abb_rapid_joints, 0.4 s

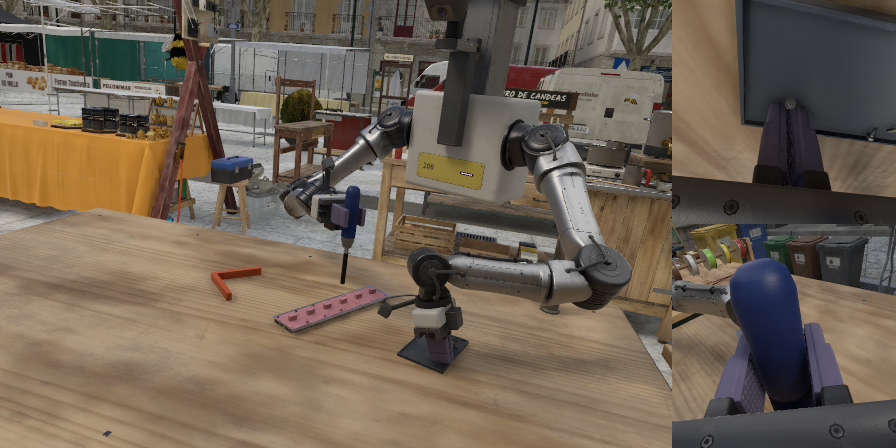R joints 43 28 -54 107 -85 23 -41, 513 40 235, 26 96 1, 96 -26 2, 32. L joints 44 40 -58 98 47 -108 146, 496 290 20, -6 30 -95, -98 -19 0, 3. Torso joints 294. Base. Camera 1240 689 501, -69 -66 -28, -71 70 9
T_ROB_R: MoveAbsJ [42.8,28.0,-54.2,107.0,-85.3,22.8,-41.3], vmax, fine, tool0;
T_ROB_R: g_MoveTo 31.6;
T_ROB_L: MoveAbsJ [44.5,40.4,-58.4,97.5,47.1,-107.6,145.9], vmax, fine, tool0;
T_ROB_L: g_MoveTo 2.6;
Set_torso [293.8];
Set_base [0.0,0.0,0.0];

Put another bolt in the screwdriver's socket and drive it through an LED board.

T_ROB_R: MoveAbsJ [45.3,33.1,-52.6,112.3,-85.2,23.4,-34.7], vmax, fine, tool0;
T_ROB_R: g_MoveTo 0.2;
T_ROB_L: MoveAbsJ [47.5,43.9,-60.4,102.3,50.2,-104.2,126.1], vmax, fine, tool0;
T_ROB_L: g_MoveTo 5.4;
